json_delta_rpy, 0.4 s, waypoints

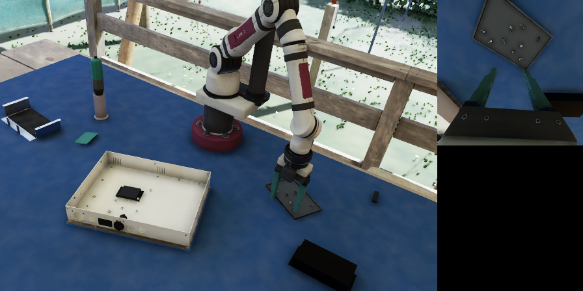R 183 335 42, 1 -1 -100, 6 100 -1, 60. Camera 969 546 768, -71 -39 -58, -54 84 9

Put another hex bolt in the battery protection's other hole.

{"arm": {"position": {"x": 0.9, "y": -0.5, "z": -7.0}, "rotation": {"roll": 0.5, "pitch": -0.2, "yaw": -1.0}}}
